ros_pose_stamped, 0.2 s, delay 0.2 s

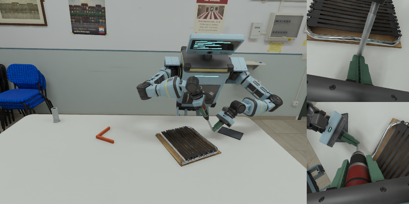R 448 -72 196, -13 48 -87, 86 -38 -34, 37. L 423 13 59, 18 -69 -70, -97 -26 0, 1. Base. Camera 1411 -408 654, -92 2 -38, 1 100 2
right_pose: {position: {x: 0.4481, y: -0.0720, z: 0.1956}, orientation: {x: -0.826, y: -0.501, z: -0.074, w: 0.248}}
right_gripper: {position: 0.0369}
left_pose: {position: {x: 0.4228, y: 0.0134, z: 0.0589}, orientation: {x: 0.732, y: -0.560, z: 0.307, w: 0.238}}
left_gripper: {position: 0.0010}
base: {forward: 0.0000, left: 0.0000, turn_left: 0.000}

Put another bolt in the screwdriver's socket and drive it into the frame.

right_pose: {position: {x: 0.4501, y: -0.0717, z: 0.1972}, orientation: {x: -0.939, y: -0.222, z: 0.006, w: 0.263}}
right_gripper: {position: 0.0269}
left_pose: {position: {x: 0.4227, y: 0.0135, z: 0.0594}, orientation: {x: 0.731, y: -0.560, z: 0.308, w: 0.239}}
left_gripper: {position: 0.0000}
base: {forward: 0.0000, left: -0.0002, turn_left: 0.000}
